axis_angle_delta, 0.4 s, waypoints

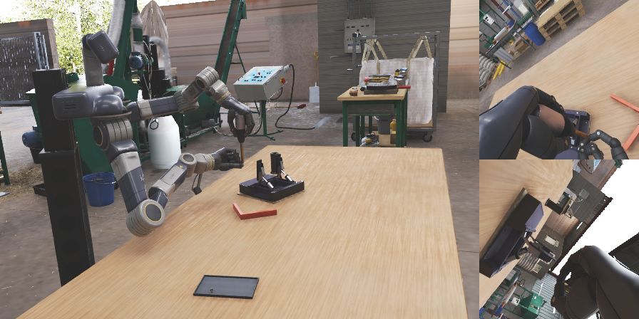R 539 -79 157, 96 -26 -11, 26 97 0, 0, tips 18 41 105, 19 54 108, 7 44 68, -10 42 61, -22 41 54. L 533 -76 277, 2 1 -100, -94 35 -1, 22, tips 14 -26 124, 23 -63 126, 6 -63 125, -10 -43 56, -21 -42 51. Base. Camera 159 -1711 580, 21 95 -23, 97 -23 -6

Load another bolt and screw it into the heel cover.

right position: 0.0 0.0 0.0; thumb: 0.0 0.1 -0.1; index: 0.0 -0.1 -0.1; middle: 0.0 0.0 0.0; ring: 0.0 0.0 0.0; little: 0.0 0.0 0.0
left position: 0.2 -0.1 0.1; rotation: -0.01 0.01 1.00 12.3; gripper: 0.7; thumb: 0.2 -2.0 -0.6; index: -0.2 1.0 -0.3; middle: 0.0 1.1 -0.5; ring: 0.0 0.0 0.0; little: 0.0 0.0 0.0
base: 0.0 0.0 0.0
